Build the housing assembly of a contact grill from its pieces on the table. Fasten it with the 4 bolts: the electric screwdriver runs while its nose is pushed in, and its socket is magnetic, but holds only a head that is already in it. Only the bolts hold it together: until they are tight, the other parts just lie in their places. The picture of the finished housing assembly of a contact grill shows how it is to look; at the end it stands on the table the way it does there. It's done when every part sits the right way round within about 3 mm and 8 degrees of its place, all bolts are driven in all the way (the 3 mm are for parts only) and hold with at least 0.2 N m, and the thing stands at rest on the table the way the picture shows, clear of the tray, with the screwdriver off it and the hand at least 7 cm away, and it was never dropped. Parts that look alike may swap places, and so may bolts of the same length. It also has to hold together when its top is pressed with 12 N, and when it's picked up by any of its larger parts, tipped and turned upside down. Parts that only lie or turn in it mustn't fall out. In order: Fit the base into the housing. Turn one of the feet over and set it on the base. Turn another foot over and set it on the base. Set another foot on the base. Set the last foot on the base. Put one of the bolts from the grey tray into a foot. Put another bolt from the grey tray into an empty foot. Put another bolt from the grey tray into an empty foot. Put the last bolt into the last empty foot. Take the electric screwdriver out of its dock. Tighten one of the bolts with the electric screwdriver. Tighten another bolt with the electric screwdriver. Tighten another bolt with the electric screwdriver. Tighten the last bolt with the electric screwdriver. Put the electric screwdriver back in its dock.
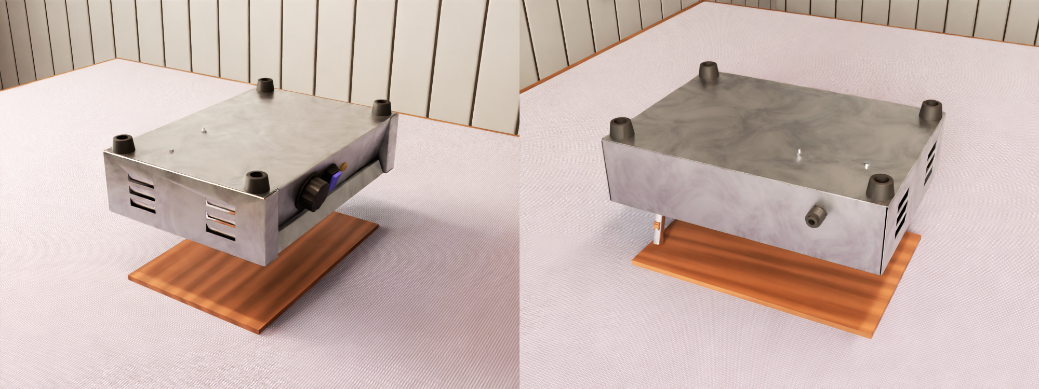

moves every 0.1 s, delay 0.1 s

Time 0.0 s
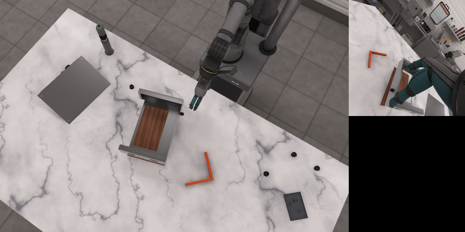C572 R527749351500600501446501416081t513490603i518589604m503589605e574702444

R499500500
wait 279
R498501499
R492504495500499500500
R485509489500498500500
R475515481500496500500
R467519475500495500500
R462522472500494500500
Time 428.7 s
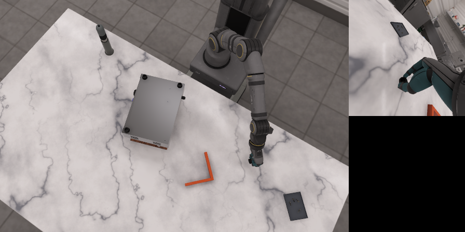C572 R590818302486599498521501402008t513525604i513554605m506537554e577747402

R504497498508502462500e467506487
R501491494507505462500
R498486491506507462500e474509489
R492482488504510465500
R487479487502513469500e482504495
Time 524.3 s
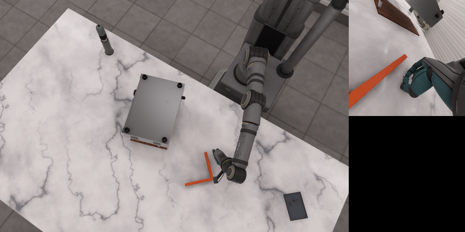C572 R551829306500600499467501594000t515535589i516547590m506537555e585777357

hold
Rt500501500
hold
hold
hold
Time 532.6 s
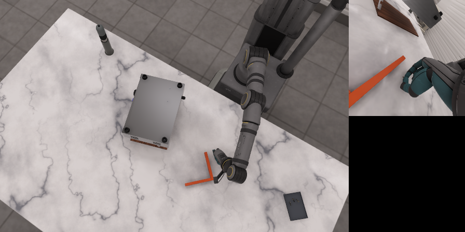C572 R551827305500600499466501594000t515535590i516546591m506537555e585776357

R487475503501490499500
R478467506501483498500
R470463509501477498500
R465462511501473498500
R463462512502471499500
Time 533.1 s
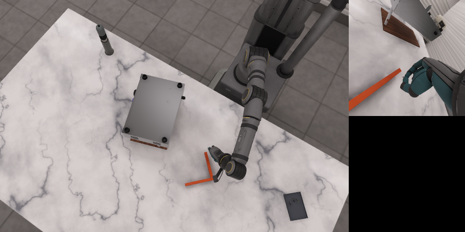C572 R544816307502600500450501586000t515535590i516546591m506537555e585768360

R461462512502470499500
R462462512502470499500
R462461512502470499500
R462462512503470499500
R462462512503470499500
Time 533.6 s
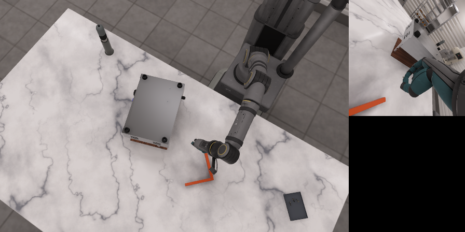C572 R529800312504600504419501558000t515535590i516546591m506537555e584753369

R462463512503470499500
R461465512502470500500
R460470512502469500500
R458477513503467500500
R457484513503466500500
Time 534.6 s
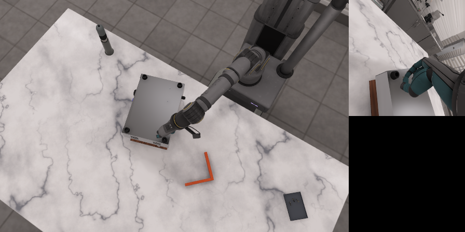C572 R492779323495599514407501464000t515535590i516546591m506537555e571743386

hold
R499502500
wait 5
R500499500
hold
hold
hold
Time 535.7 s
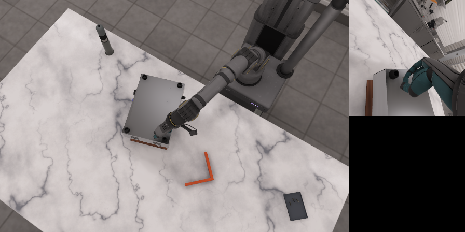C572 R489782324494599514411501455000t515535590i516546591m506537555e570743387

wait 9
R501501498
R502501495
R503502491
R504502490
R504502491
R503503494
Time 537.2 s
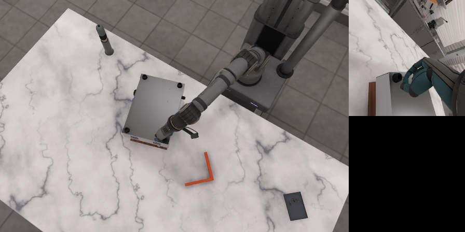C572 R490783321494599514411501455000t515535590i516546591m506537555e570744385

R501504497
R500504499
R500503500i501496497
hold
hold
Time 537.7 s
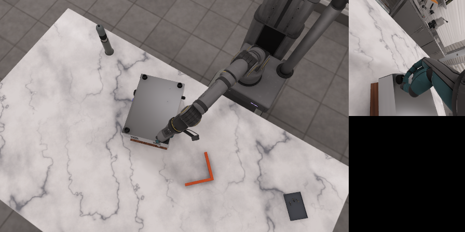C572 R491785320494599514411501455000t515535590i516546591m506537555e570744385

hold
Rt500502500
hold
hold
hold
hold
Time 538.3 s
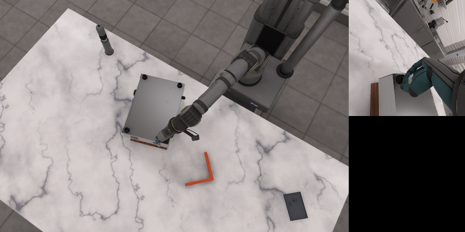C572 R491785320494599514411501455000t515535590i516546591m506537555e570744385

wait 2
Rt500501500i500498499
Rt500499500i500499500
Ri500501500
Rt500498500i500502500
Rt500497500i500503500
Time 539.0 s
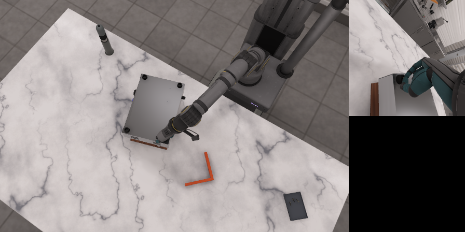C572 R491785320494599514411501455000t515535590i516546591m506537555e570744385

Rt500495500i500504500m500500503
Rt500495500m500500505
Rm500500505
Ri499501500m500500505
hold
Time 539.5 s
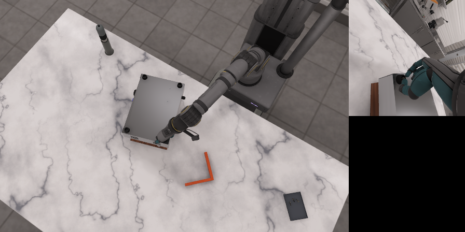C572 R491785320494599514411501455002t515529590i516550591m506537559e570744385

hold
hold
hold
hold
hold
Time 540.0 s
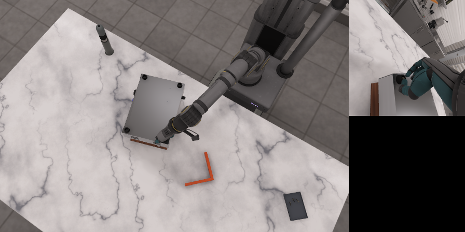C572 R491785320494599514411501455002t515529590i515551591m506537562e570744385

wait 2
R500497500
R499494501499500500500
R498493506494500497500
R496495512488500493500
R496497512487500493500
hold
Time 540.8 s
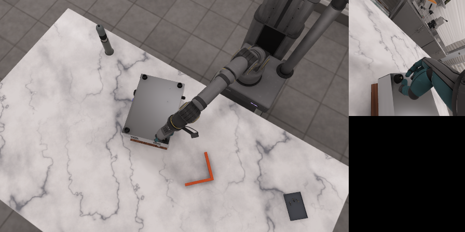C572 R491783322497600508411501455002t515529590i515551591m506537562e570743388

hold
hold
hold
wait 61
R500498500
R500494500
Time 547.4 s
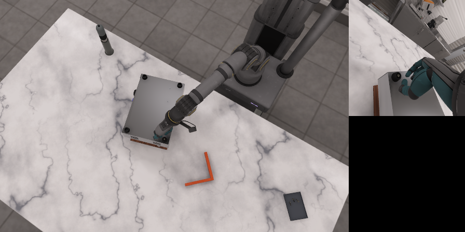C572 R490783323501600501411501455002t515529590i515551591m506537562e570741390

R500489501
R499491501
R499495501
hold
hold
hold
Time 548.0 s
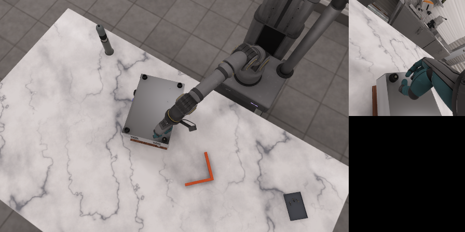C572 R490780323501600501411501455002t515529590i515551591m506537562e569741390

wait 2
B500507500
B500521500
R502499498 B500537500
B500549500
B501556499
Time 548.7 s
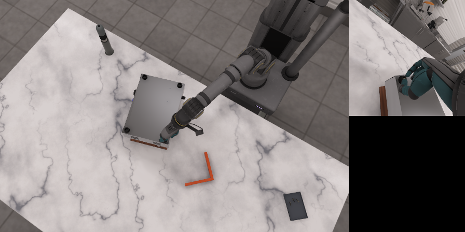C572 R496780319501600500411501455002t515529590i515551591m506537562e576741386

B501558499
R500500500 B500555500
B500546500
B500532500
B500515500
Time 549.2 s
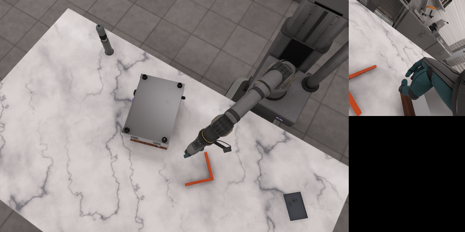C572 R522779302500600501411500455002t515529590i515551591m506537562e599741371

hold
hold
hold
hold
hold
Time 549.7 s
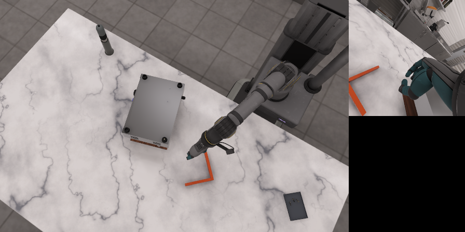C572 R523780301500600501411501455002t515529590i515551591m506537562e603741368

hold
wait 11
R505502498
R514505496500499500500
R527509491
R539513488500498500500
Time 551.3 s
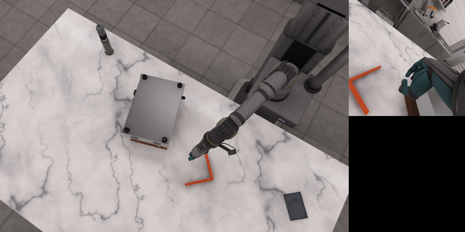C572 R525780301500600500411501455002t515529590i515551591m506537562e604740369

R546516485500498500500
R549517484500498500500t500499500
R549517482500498500500
R549517482500497500500
R549517482
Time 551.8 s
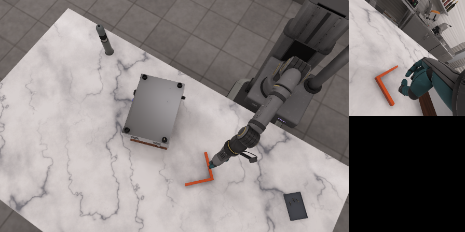C572 R547788293500600500412500452003t515528590i515551591m506537562e614735371

R549518482500498500500
R549518482500498500500
R549518482500497500500
R549517483
R549517483500498499500
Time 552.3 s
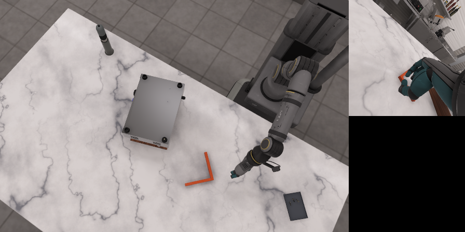C572 R570796285499600500414499448003t515528590i515551591m506537562e622733372

R549517483500498499500
R548517483500497500500
R548518483500497500500
R548518483
R548518483500498500500
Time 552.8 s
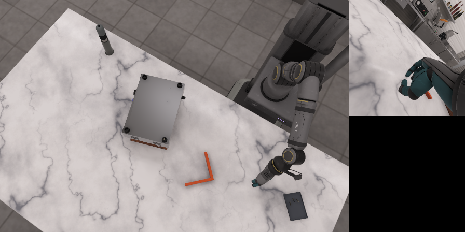C572 R593805277499600500416500445003t515528590i515551591m506537562e627734368

R549517483500498500500
R549517483500497500500
R549517483499497500500
R549517483
R549517483499498500500
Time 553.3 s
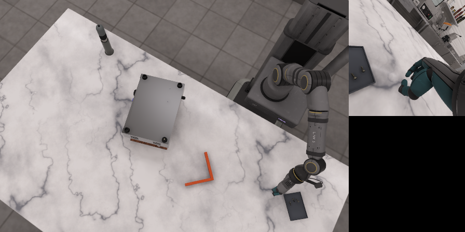C572 R615813269499600500418499442003t515528590i515551591m506537562e633738361

R547518484500498500500
R544518485500497500500
R534516488
R521513492
R509508497
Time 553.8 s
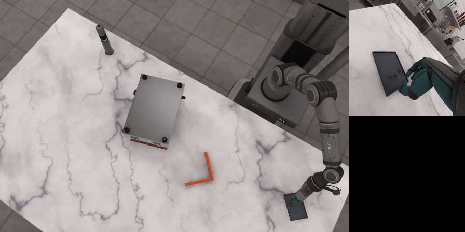C572 R635821262498600500420499440003t515528590i515551591m506537562e640745353

hold
R500500500
hold
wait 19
R499501499500500499500
R500503497
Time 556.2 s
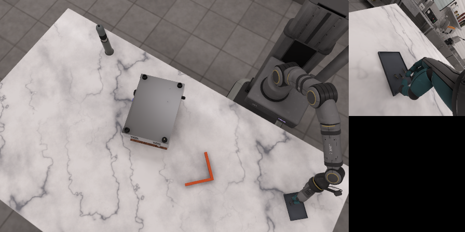C572 R637822262499600500420499440003t515528590i515551591m506537562e642746352

R502506494
R503508493501501499500
R503509494
R501508496
R501506498500500499500
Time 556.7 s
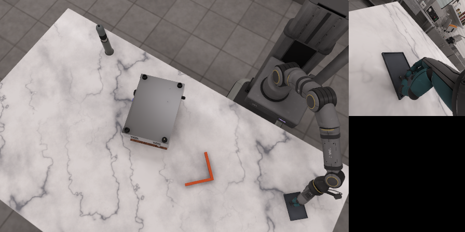C572 R638826259500600501420500440003t515528590i515551591m506537562e642749349

hold
R499501500
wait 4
R500501501
R500504501
R500505501
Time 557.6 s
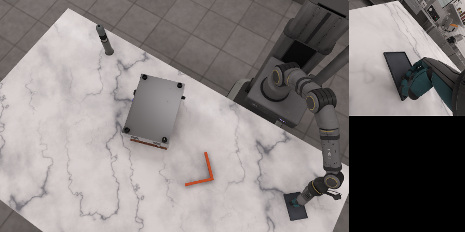C572 R638827259501600501420501440003t515528590i515551591m506537562e642750348

R500504501
R500503501
Ri500501501
R499502500
Rt500502500i500498500
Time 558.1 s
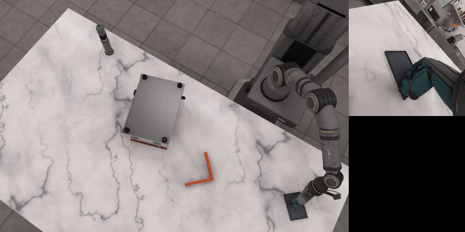C572 R638828259501600500420501440003t515528590i515551591m506537562e642751348

R499501500t500503499i500497499m500500497
hold
Rt500503499i500498499
R500501501i500498500m500500497
hold
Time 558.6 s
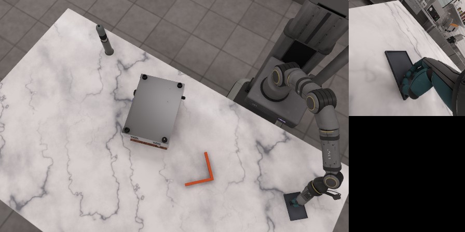C572 R638828259501600501420501440000t515531589i516548590m506537559e642751348

Rm500500497
R499501500t500502500i500499500m500500497
Ri500499500
Rm500501498
Ri500499500
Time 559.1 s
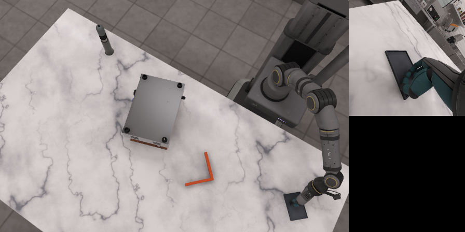C572 R639828259501600501420501440000t515533589i516546590m506537555e642751348

Rt500502500i500499500
hold
Ri500499500
Ri500498500
hold
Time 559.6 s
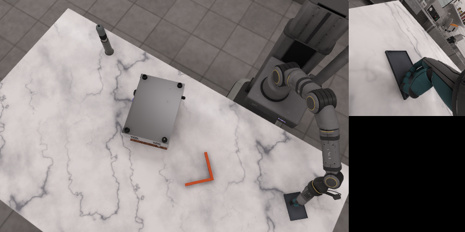C572 R639828259501600501420501440000t515534589i516546590m506538554e642751348

hold
hold
Rt500502499e509501502
hold
R499499501
